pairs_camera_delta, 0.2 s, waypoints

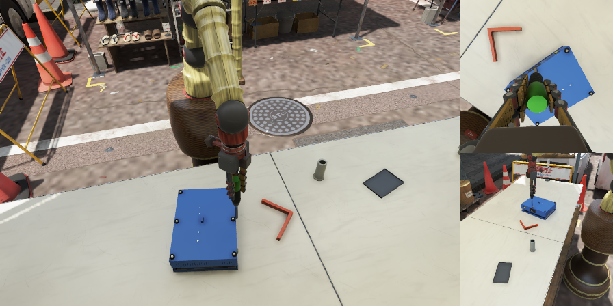R 17 115 876, 4 73 68, -51 60 -61, 30. Base. Camera 961, -4 -71 -70

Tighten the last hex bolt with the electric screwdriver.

position x=+0 y=+0 z=-1 rotation rx=+0.1 ry=+0.0 rz=+0.0 grip=-30 | base forward=+0 left=+0 turn_left=+0.0
